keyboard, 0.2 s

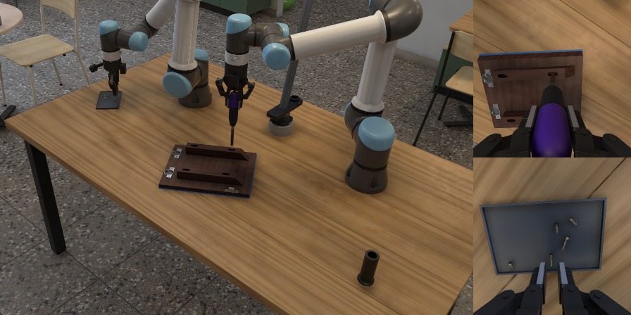R -481 1055 1930, 0 100 0, -3 0 100, 13. L 24 857 1511, -2 100 -1, 98 2 -17, 31. Camera 1866, 2 59 81, 100 -4 0

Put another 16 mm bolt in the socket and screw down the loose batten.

L> f4 x10
